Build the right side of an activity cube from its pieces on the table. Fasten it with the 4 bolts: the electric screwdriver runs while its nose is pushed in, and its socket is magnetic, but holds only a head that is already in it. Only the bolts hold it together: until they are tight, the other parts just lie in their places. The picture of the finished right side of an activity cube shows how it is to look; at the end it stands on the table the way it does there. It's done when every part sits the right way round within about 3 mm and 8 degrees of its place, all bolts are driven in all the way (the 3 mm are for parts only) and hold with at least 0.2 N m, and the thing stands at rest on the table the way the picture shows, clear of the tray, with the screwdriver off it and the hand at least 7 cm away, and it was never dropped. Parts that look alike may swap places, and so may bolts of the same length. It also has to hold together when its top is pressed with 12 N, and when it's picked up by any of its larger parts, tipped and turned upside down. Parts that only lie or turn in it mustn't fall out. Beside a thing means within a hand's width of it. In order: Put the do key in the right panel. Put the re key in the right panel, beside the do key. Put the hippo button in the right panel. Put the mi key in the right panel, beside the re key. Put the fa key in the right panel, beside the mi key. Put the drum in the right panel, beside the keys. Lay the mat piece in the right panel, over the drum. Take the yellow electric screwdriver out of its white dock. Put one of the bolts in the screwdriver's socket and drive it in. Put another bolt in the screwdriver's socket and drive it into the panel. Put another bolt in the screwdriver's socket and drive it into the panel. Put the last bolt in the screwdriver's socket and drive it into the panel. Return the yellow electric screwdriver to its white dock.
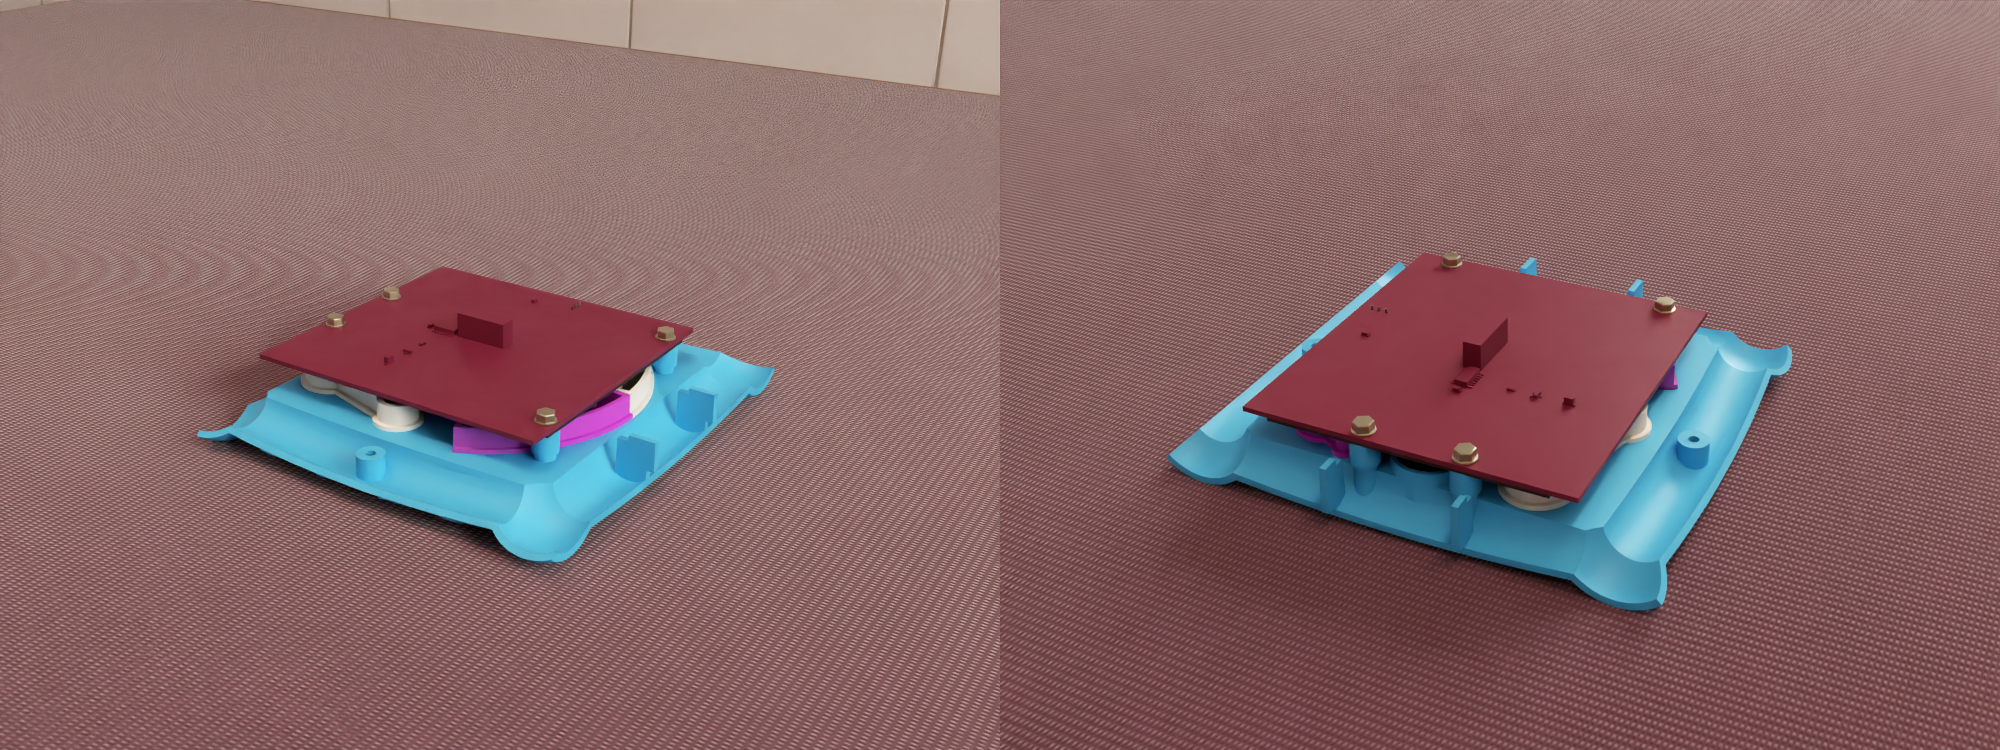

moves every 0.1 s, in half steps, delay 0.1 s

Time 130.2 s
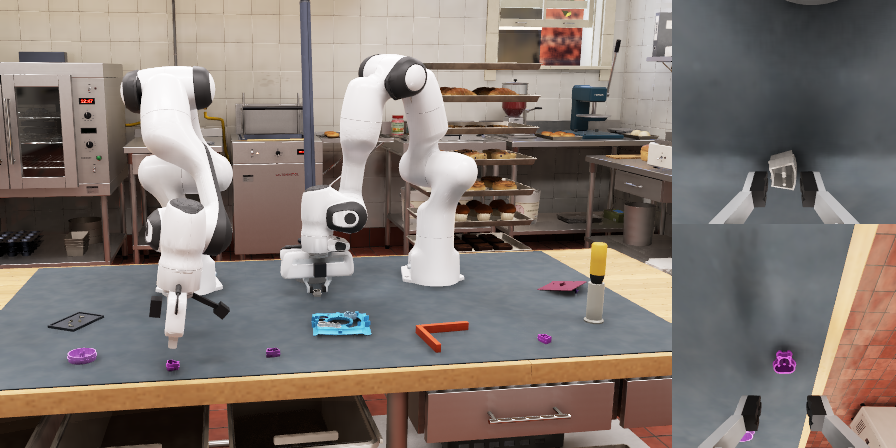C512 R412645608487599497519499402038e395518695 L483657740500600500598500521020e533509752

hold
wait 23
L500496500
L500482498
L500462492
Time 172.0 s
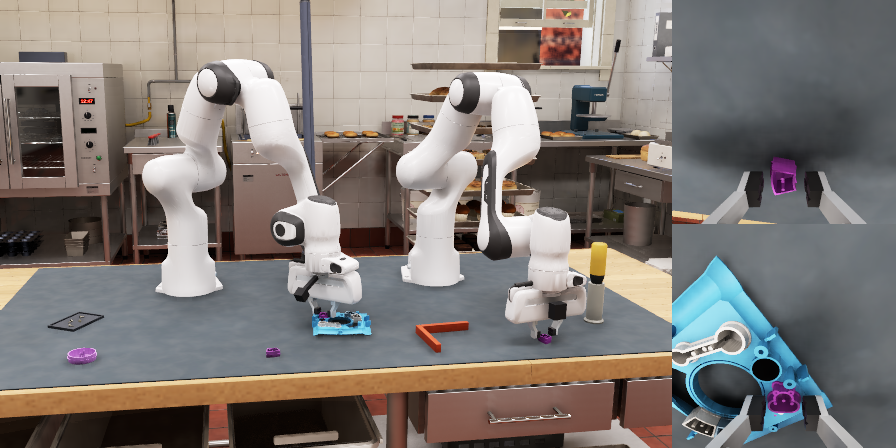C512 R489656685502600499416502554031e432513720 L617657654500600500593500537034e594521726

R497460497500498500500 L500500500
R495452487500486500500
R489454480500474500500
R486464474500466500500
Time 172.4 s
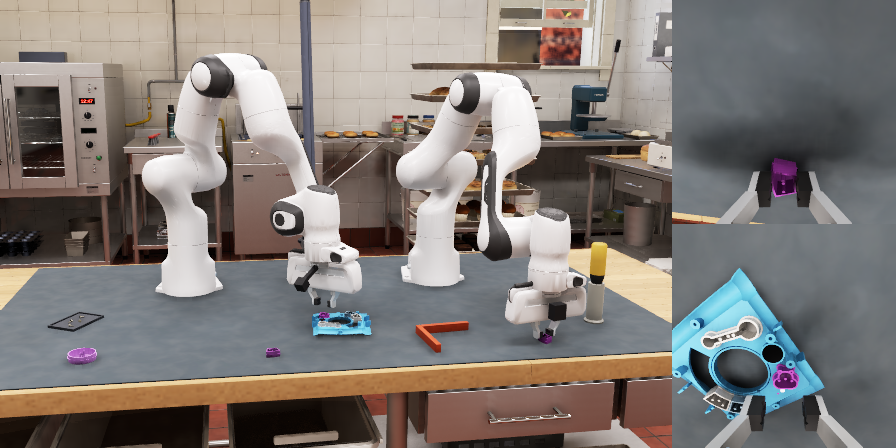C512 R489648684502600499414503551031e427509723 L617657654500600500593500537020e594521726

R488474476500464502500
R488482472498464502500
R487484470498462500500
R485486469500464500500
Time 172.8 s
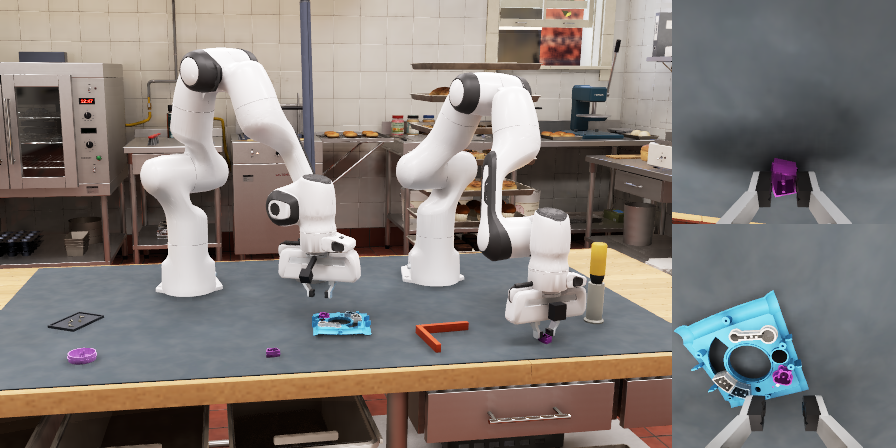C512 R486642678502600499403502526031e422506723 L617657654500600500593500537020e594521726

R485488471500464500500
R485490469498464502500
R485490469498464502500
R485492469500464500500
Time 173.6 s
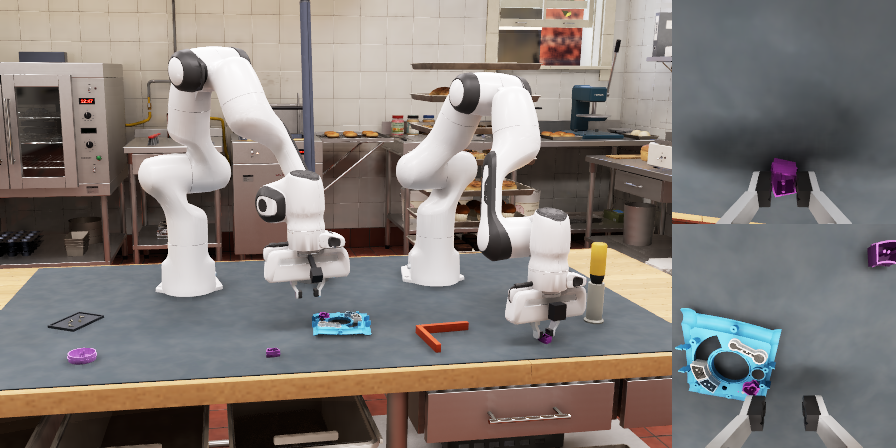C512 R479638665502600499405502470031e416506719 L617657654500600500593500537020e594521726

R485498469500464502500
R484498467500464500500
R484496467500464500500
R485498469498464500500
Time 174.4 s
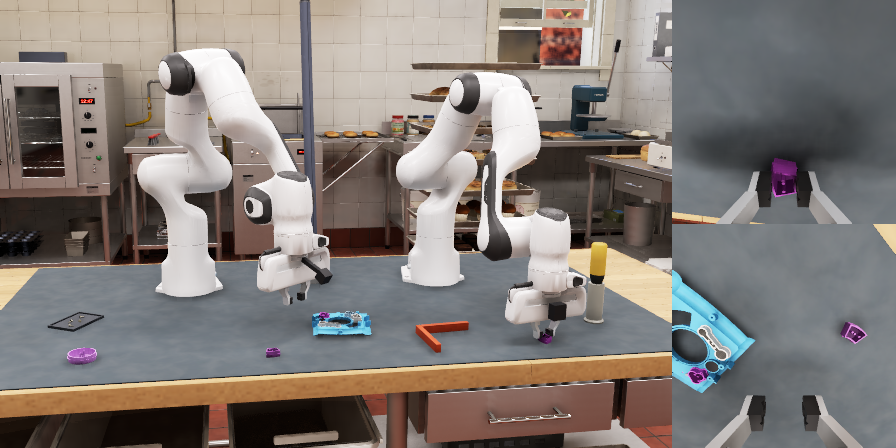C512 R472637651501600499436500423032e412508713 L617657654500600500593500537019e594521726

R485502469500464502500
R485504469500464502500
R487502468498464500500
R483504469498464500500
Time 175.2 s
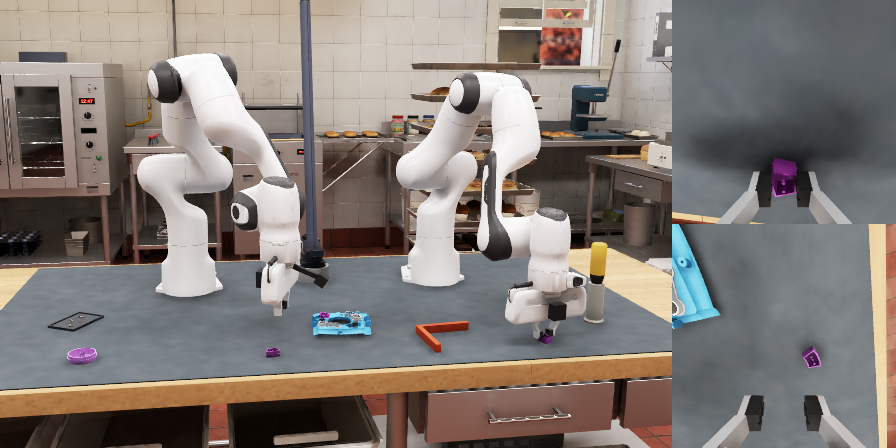C512 R466638638501600500487500401034e408511705 L617657654500600500593500537019e594521726

R485512471500466500500
R484518473500468500500
R486522474500472500500
R489528480500480500500
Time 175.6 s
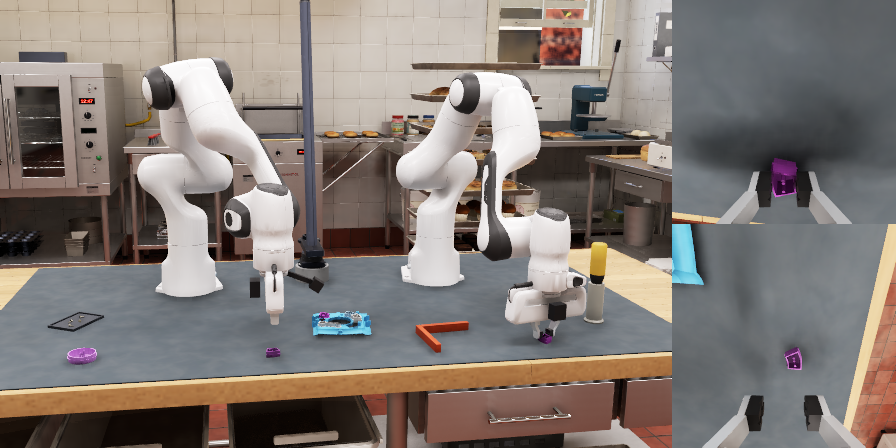C512 R462641631500600500514500401034e406515700 L617657654500600500593500537019e594521726

R495528487498490500500
R497518495
R500506498
hold
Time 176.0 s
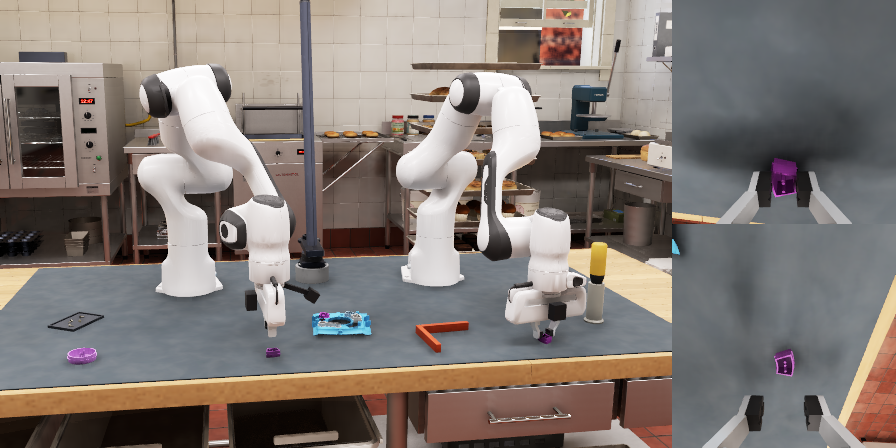C512 R461646629500600500523500403034e405519696 L617657654500600500593500537019e594521726

hold
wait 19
L498488500
L496470501
L480452502500492500500
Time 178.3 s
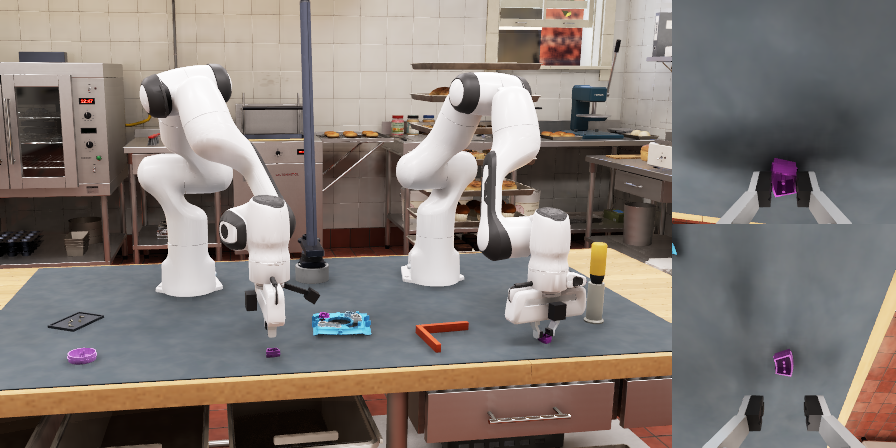C512 R461646628500600500523500403034e406519696 L617657654500600501593500537019e594520727

L457448508500482500500
L443454509500474498500
L443468509499468496500
L445478510500464498500
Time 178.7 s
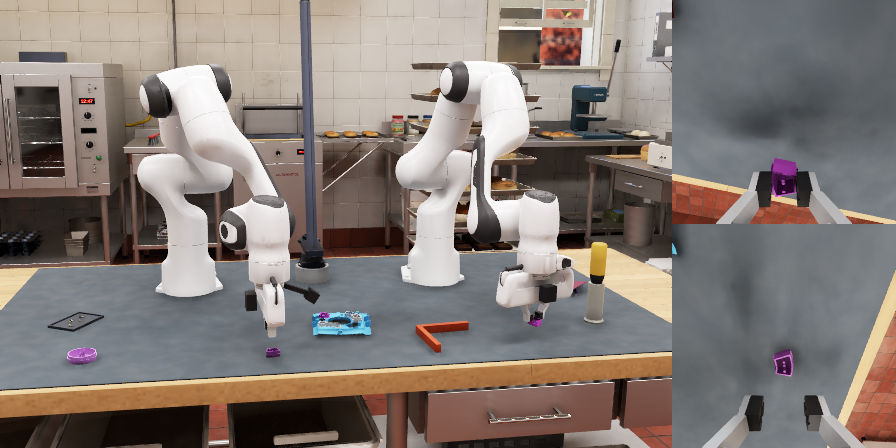C512 R461646628500600500523500403034e406519696 L609647655501600500587500548019e588513733

L445480510500464498500
L445482510500464498500
L446484508500464498500
L446488508500464498500
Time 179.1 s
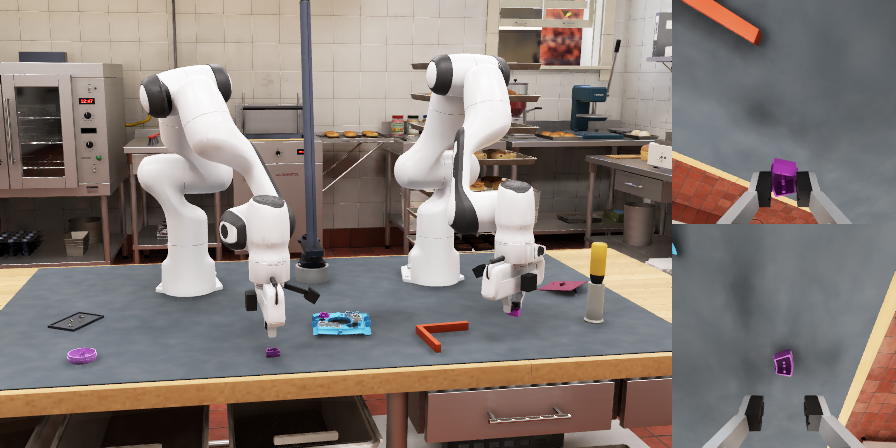C512 R461646628500600500523500403034e406519696 L598642657503600499571499571019e581509736

L446490508498466498500
L446490508497466497500
L446490508498466498500
L445490508498464498500
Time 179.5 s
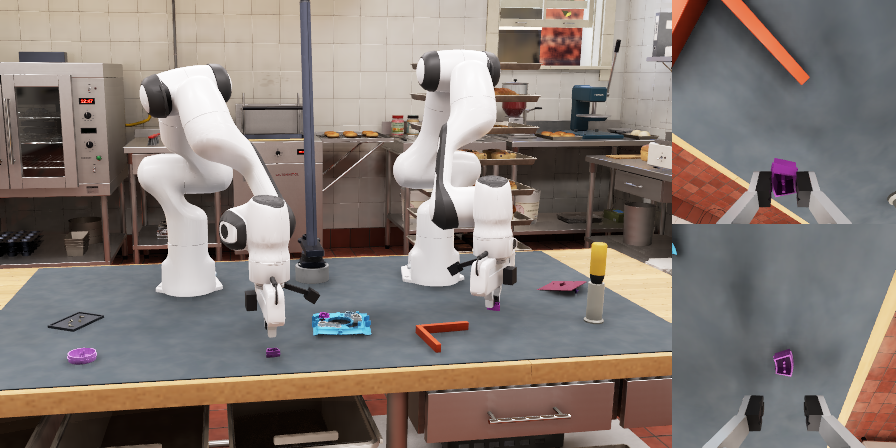C512 R461646628500600500523500403034e406519696 L586640659505600499549499587019e575506739

L447490510498464498500
L445492512497464497500
L445494512498464498500
L443496513498466498500
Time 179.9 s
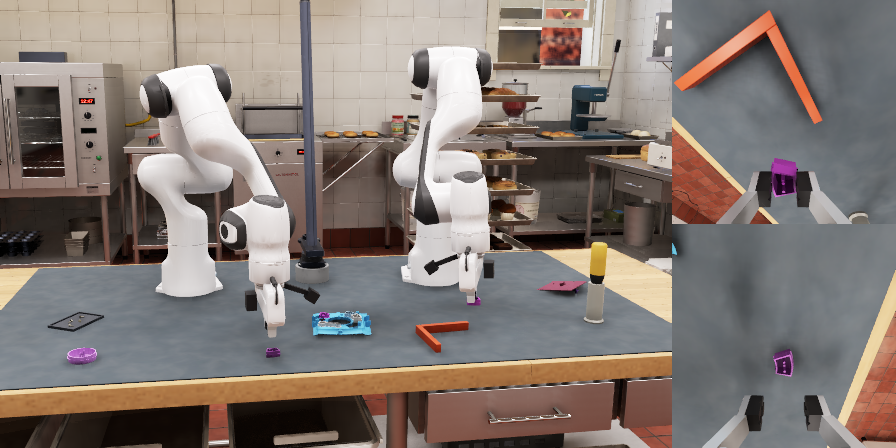C512 R461646628500600500523500403034e406519696 L574637661507600498523500597019e570504742

L445496510498466498500
L445498510498464498500
L445500510496464499500
L445498510496464499500
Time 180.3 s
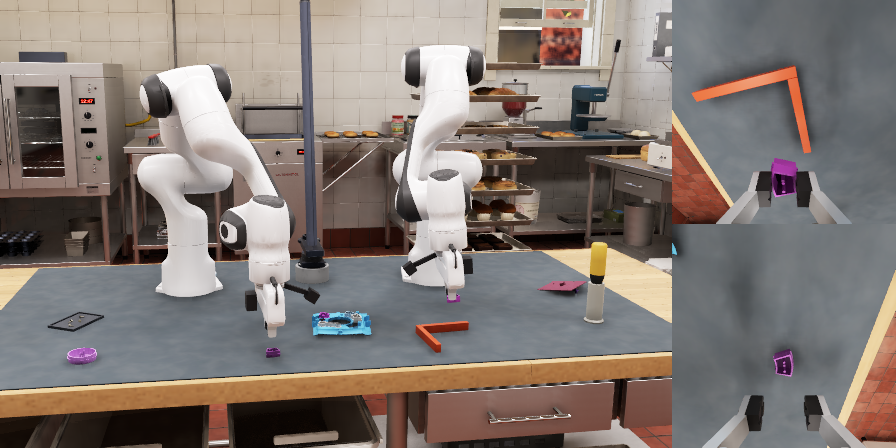C512 R461646628500600500523500403034e406519696 L562637664509600498495502600019e566503744

L445498510496464499500
L445498508496464499500
L445500508496464499500
L446500508496464499500
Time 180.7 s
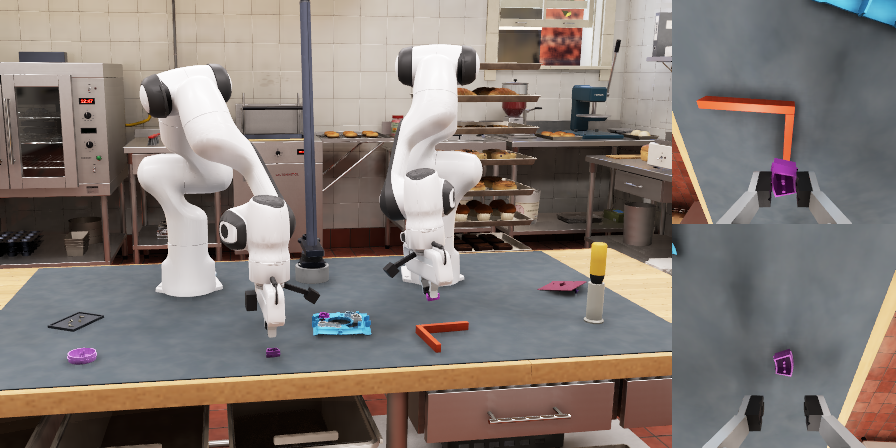C512 R461646628500600500523500403034e406519696 L550637666510599497468506594019e562503746

L446502508496466499500
L445502508496466499500
L443502511496464499500
L443502509494464499500e470504503
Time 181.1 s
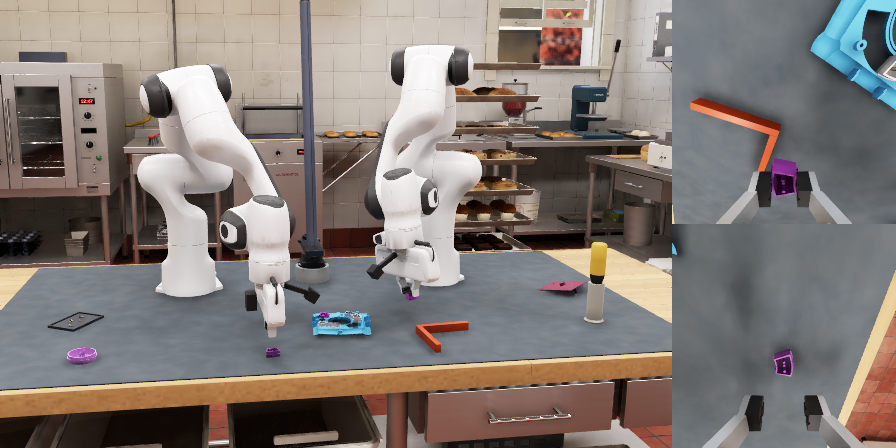C512 R461646628500600500523500403034e406519696 L539637668512599497443510582019e558503746

L443504509494464499500
L443506509494464499500
L445508508493464497500
L445514510494466499500
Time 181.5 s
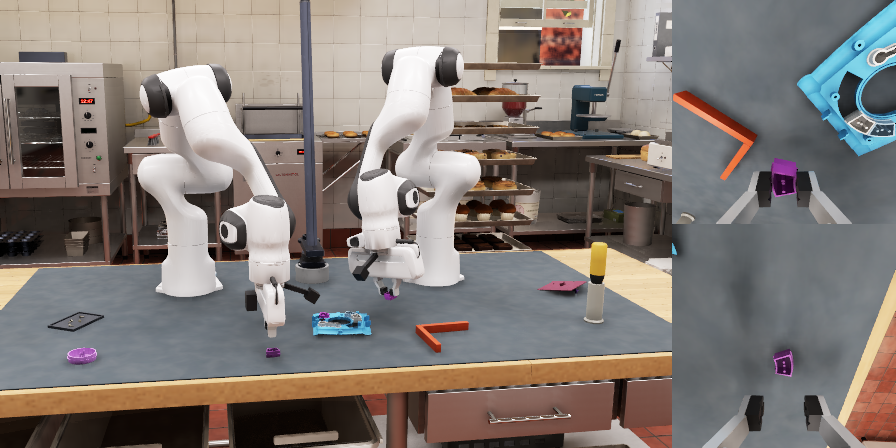C512 R461646628500600500523500403034e406519696 L526638670514599496423514562019e552504746

L445518510494466499500
L447526510494468499500
L447538510496472499500
L459544509496480501500
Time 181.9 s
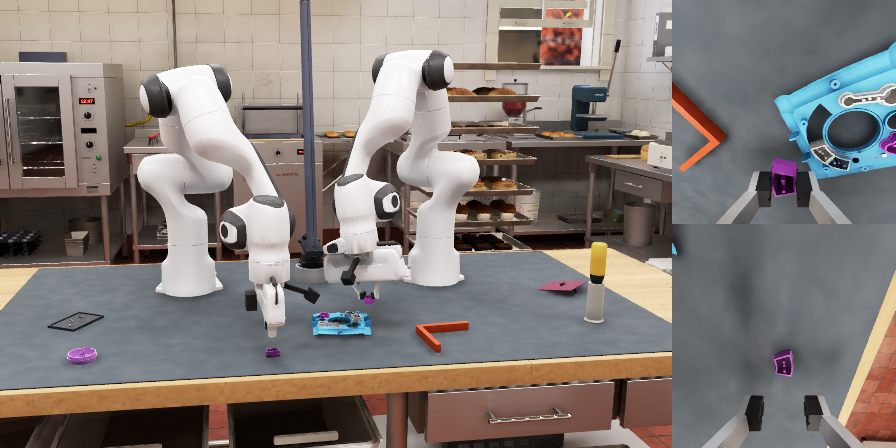C512 R461646628500600500523500403034e406519696 L515642672516599495410517539019e545507744

L477540505498490500500
L492526500
hold
L500502500
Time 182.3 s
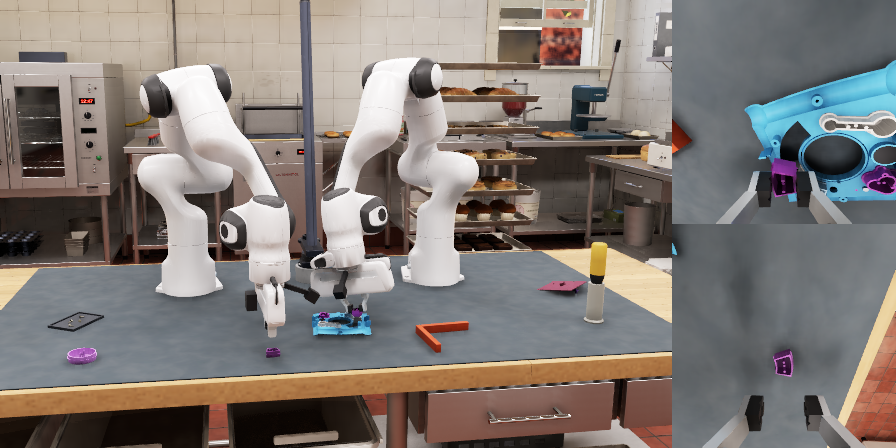C512 R461646628500600500523500403034e406518696 L509650673517598496406518530019e538512741

hold
hold
hold
L502498500500498500500
hold
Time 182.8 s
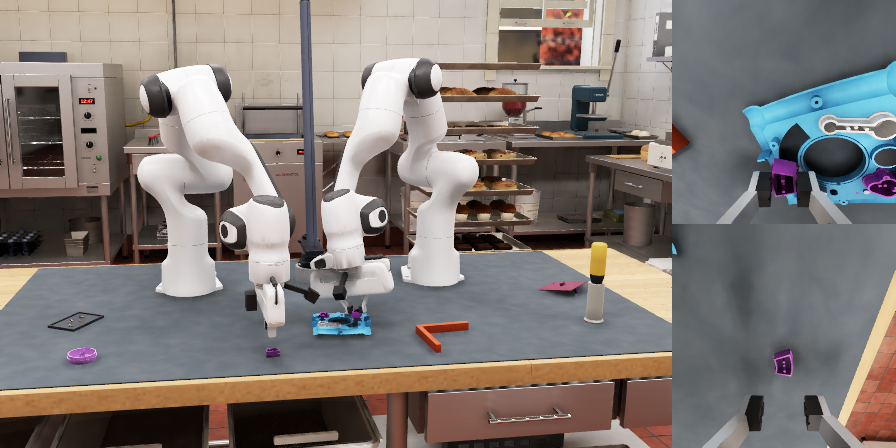C512 R461646628500600500523500403034e406518696 L509650673517598495406518530019e538512740

L500500500
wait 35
L500504500500502500500
L500510500
L500512502
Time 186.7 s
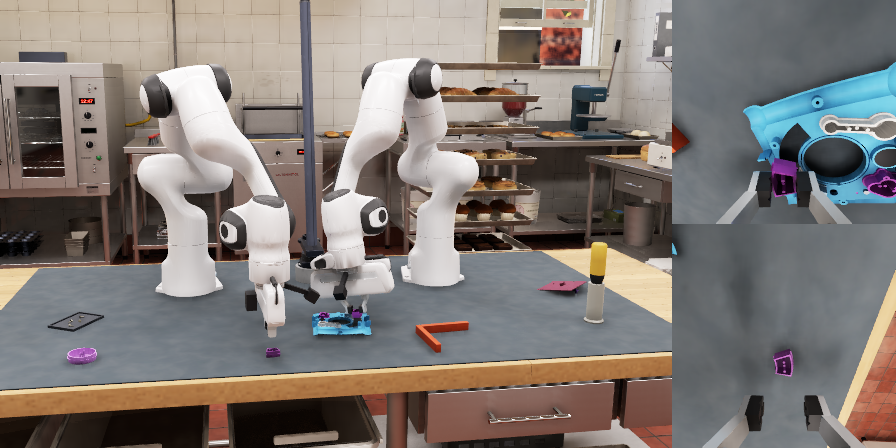C512 R461646628500600500523500403034e406519696 L509650673517598495406517530019e538512740

L500510502498500500500
L500508500
L500508500
L500508500
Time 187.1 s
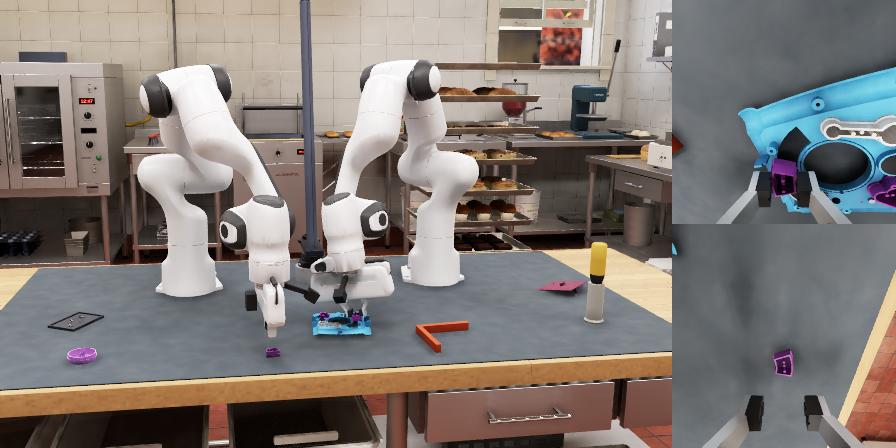C512 R461646628500600500523500403034e406518696 L509652673517598495406518530019e537513739

L498508500500498500500
L498506500
hold
hold
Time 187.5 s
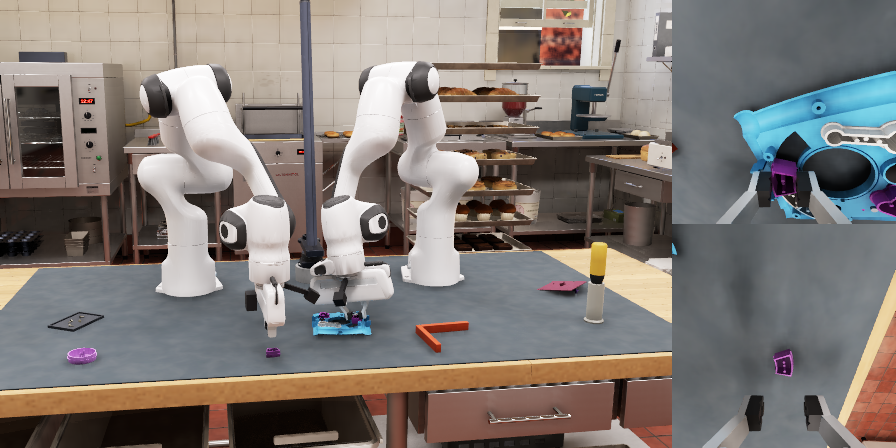C512 R461646628500600500523500403034e406519696 L509654673517598495406518529019e536514738

L498500500
L498502498
L498502498
L498502500501500506500
L500500500503500514500
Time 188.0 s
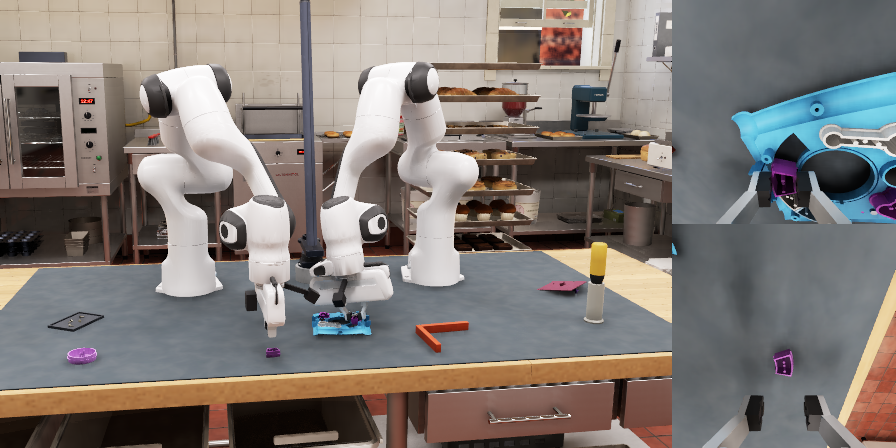C512 R461646628500600500523500403034e406519696 L508654673517598495406518529019e536515738

L502502500504500520500
L502502500506500519500
L502504502505496513500
L502506502502494508500
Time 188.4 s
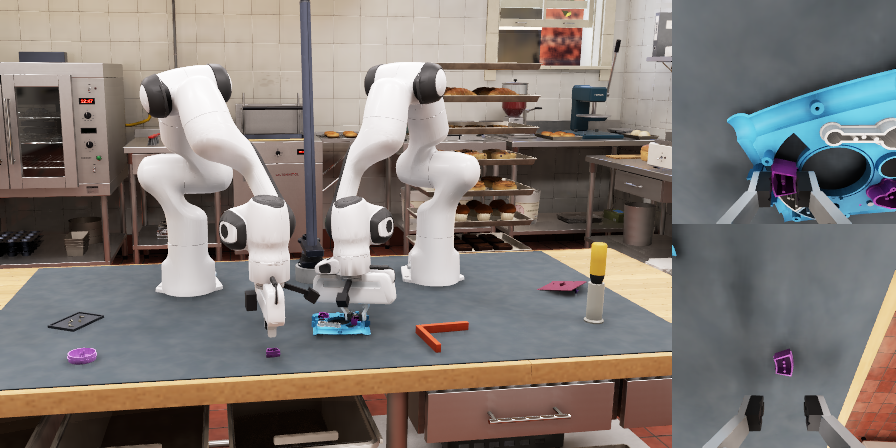C512 R461646628500600500523500403034e406518696 L508655673505600498405506530019e541514735

L502508502501496504500
L502508500
hold
hold
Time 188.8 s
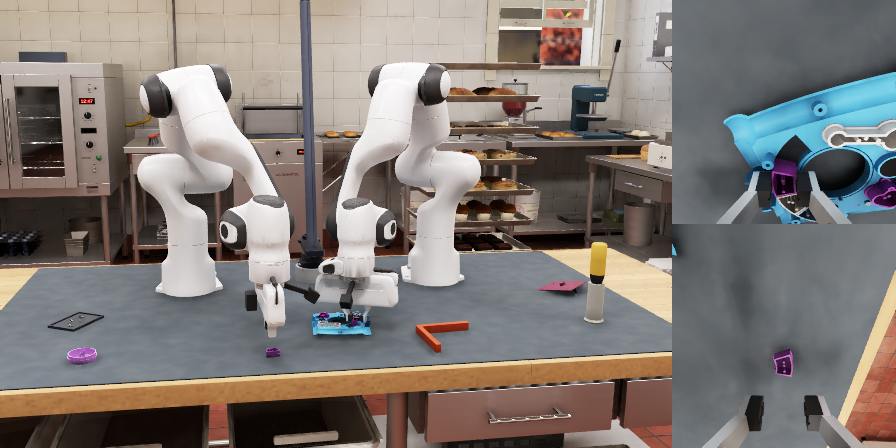C512 R461646628500600500523500403034e406519696 L509656673501600499404502527019e543515734

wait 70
R500504500 L500506502500498500514
R500516500 L498506502500498500504
R500530502
R500540502 L498504502
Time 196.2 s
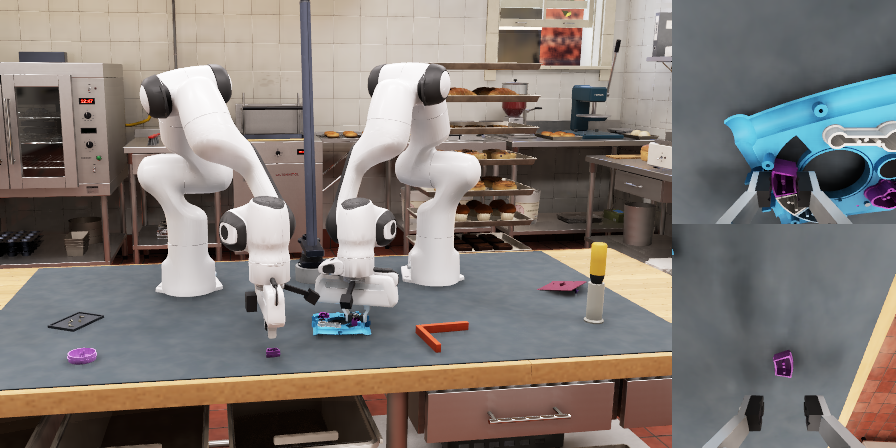C512 R461648628500600500523500403034e406519695 L508656673501600499403502526026e542515734

R502538500 L498502502
R500532500
R500522500 L500500502
R500514502 L500496502
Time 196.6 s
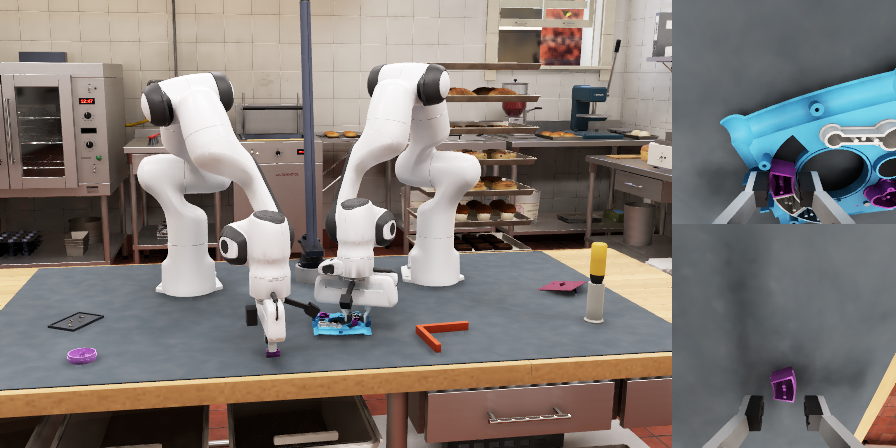C512 R461655628500600500523500403034e407524692 L508656673502600499403502526024e542515734

R500506500500500498466 L500490500
L502472498
R498502500500500500500 L513458493
L544452484500496500500
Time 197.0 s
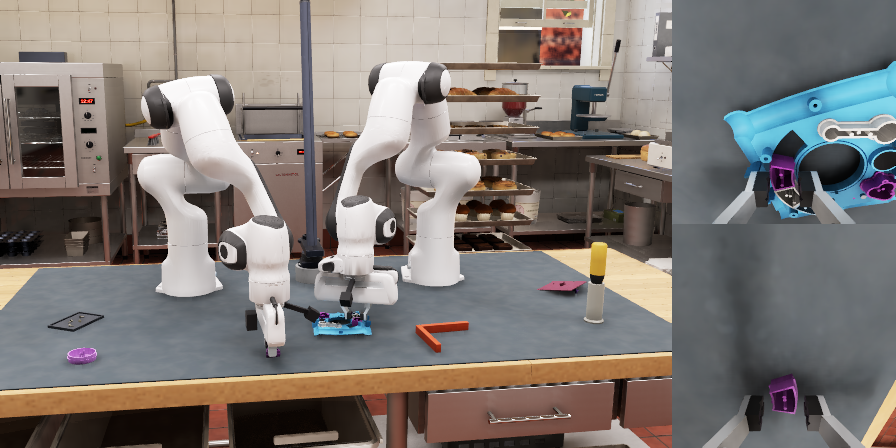C512 R461657628501600500523500403030e408525691 L509653674502600499403502526023e543513736

R500500500 L575456477500490498500
L591466477500478498500
L593478483500468500500
L592484491498462498500
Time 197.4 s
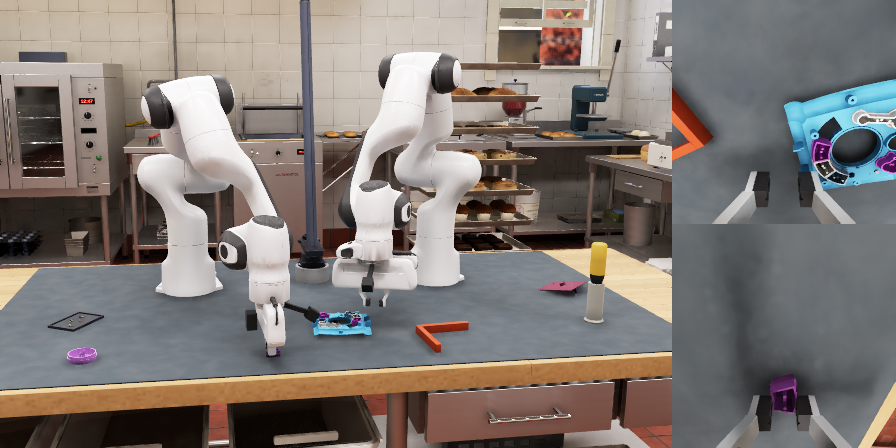C512 R461657629500600500523500403019e408525691 L522644670502600498402502518023e551507741

L588484499498460498500
L584484499498460498500
L586486499498462498500
L583488504498462498500
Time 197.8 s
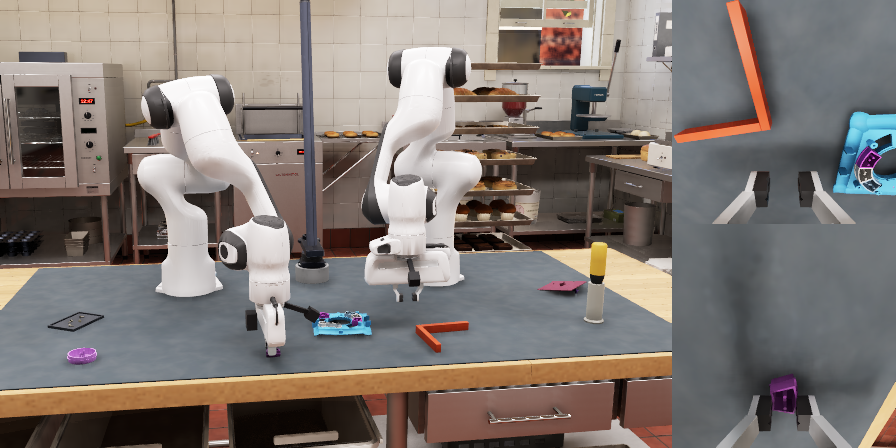C512 R461657629500600500523500403019e408525691 L541640668503600497401503489023e557504744

L584490510498462498500
L585494514498462498500
L586494515498462498500
L584494518498462498500
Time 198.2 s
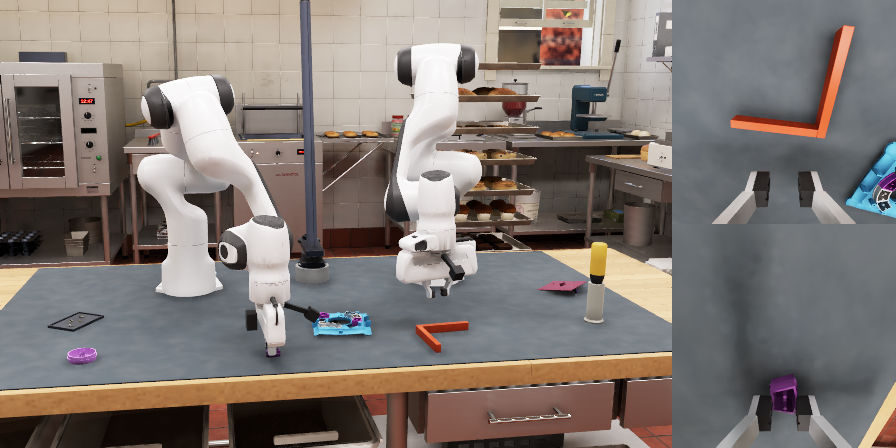C512 R461657629500600500523500403019e408525691 L559638670504600496408503461023e562502747

L583494522496462499500
L583494524496462499500
L584496526498462498500
L580498529498462498500
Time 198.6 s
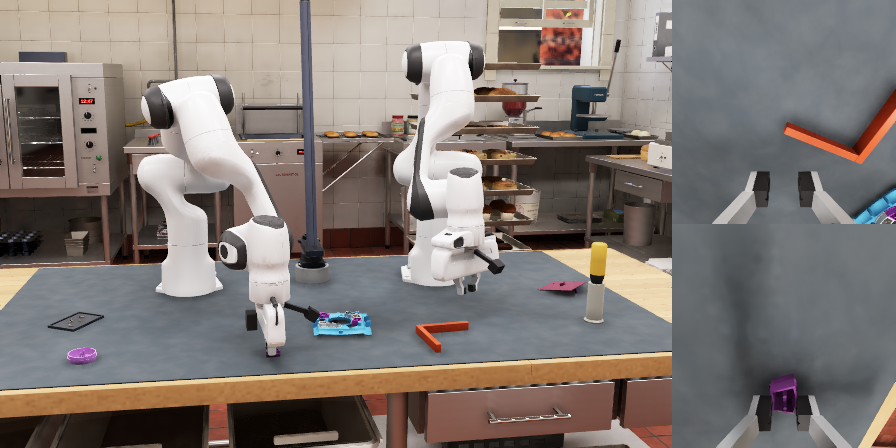C512 R461657629500600500523500403019e408525691 L578637675506600495423502436023e568500751

L578498536496462499500
L573496541496462499500
L573496543496462501500
L573496543496462501500
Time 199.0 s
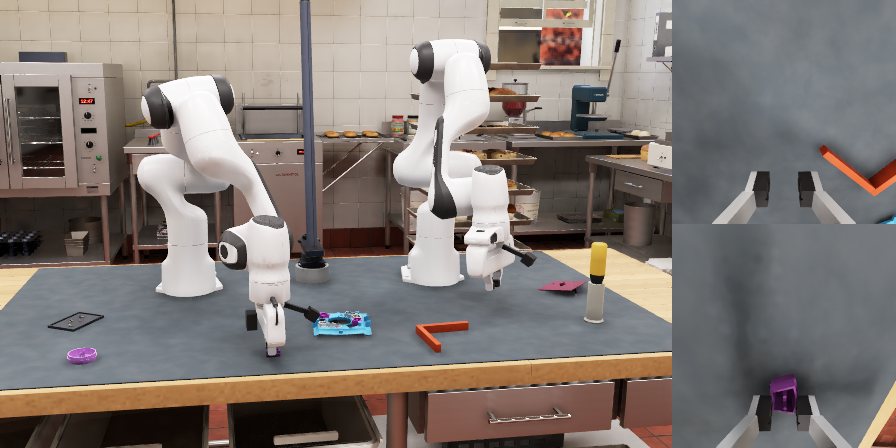C512 R461657629500600500523500403019e408525691 L594636682508600494445500417023e573499755

L576496544496462499500
L573498549496462499500
L571500552496462501497
L568502556496462501507
